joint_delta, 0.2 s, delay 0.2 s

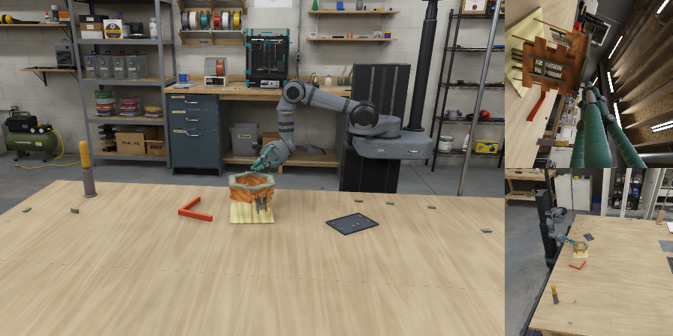R joints 44 57 67 115 64 112 -9, 396 -513 151, 93 -36 1, 31 82 48, 8. Torso joints 681. Base. Camera 1674 -421 595, -94 -8 -33, -9 100 0

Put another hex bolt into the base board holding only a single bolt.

R499500505498501501497498 B500500500
